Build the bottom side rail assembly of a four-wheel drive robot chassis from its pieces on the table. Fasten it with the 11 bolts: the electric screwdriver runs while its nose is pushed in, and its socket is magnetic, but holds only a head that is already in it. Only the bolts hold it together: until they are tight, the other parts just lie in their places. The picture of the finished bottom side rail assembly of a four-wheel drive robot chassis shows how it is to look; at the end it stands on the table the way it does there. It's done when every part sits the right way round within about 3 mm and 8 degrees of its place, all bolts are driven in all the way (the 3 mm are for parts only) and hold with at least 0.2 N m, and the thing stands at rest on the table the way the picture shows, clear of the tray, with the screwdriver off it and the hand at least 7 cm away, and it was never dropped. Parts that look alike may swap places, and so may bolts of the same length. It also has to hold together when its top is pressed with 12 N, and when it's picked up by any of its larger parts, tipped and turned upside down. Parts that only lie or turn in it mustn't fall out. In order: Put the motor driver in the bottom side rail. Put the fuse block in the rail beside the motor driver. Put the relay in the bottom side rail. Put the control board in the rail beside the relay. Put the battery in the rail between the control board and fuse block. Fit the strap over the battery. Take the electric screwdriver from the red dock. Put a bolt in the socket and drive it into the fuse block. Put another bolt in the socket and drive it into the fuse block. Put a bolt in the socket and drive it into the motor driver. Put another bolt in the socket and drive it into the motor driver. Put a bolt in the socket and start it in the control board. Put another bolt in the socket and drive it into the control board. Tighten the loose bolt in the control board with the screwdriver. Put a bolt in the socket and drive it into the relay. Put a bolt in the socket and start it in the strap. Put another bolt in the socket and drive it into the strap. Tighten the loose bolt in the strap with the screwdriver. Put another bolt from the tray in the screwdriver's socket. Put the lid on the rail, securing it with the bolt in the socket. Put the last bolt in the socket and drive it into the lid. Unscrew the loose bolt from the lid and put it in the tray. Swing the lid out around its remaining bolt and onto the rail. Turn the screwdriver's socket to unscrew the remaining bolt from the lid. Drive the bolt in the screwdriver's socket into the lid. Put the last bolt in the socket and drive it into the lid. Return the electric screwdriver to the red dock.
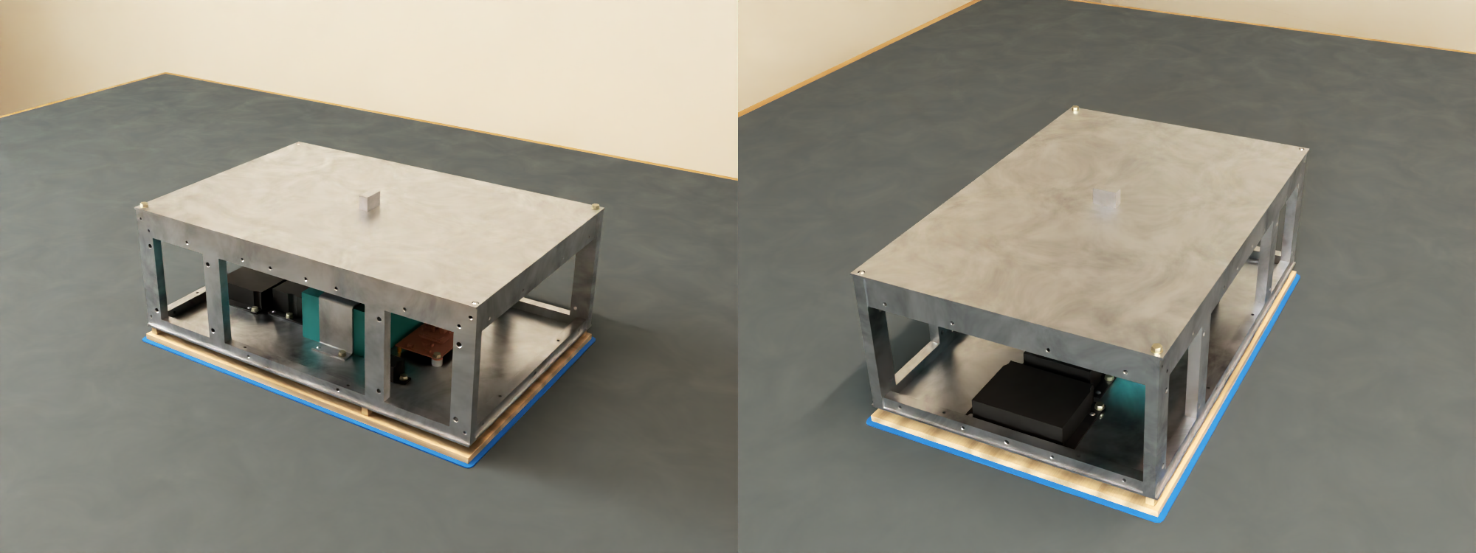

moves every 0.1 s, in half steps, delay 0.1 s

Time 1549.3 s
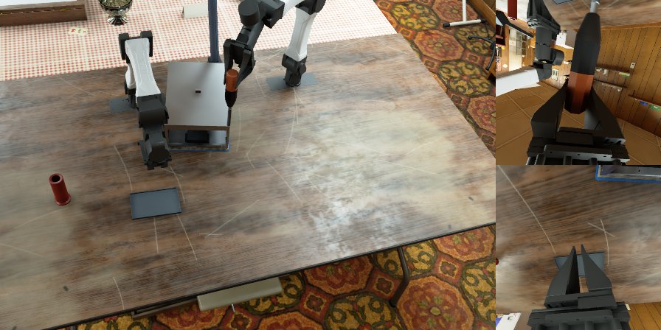C551 R452808498497600499596503528011 L511753528467532411594499465034

hold
hold
hold
hold
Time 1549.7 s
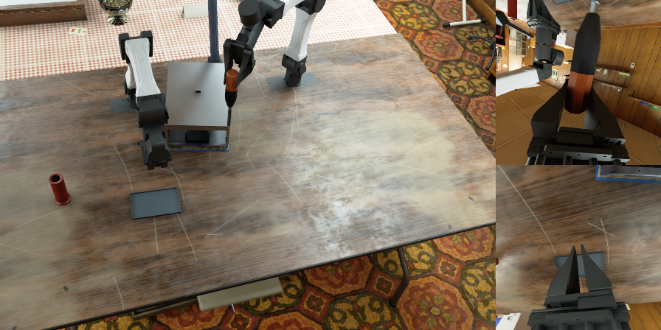C551 R452808498497600499596503528011 L511753528467532411594499465034

hold
hold
hold
hold
